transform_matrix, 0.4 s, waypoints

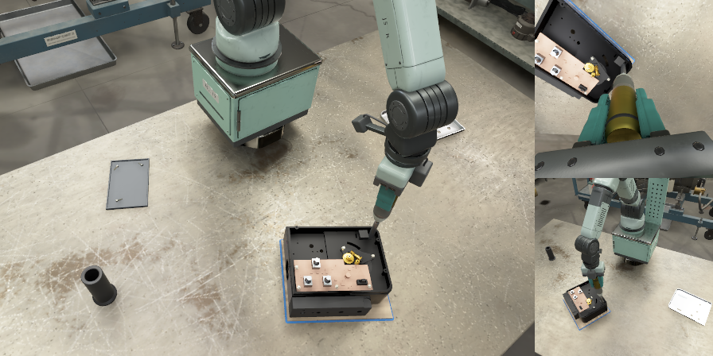R 472 -21 232, 6 11 -99, -35 93 8, 33. Camera 662 -489 829, -46 40 -80, 57 82 8
matrix: -0.935 -0.349 0.056 0.472 -0.342 0.933 0.107 -0.021 -0.090 0.081 -0.993 0.232; gripper: 0.033

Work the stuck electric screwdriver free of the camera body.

matrix: -0.939 -0.345 0.013 0.477 -0.343 0.936 0.078 -0.014 -0.039 0.069 -0.997 0.231; gripper: 0.001
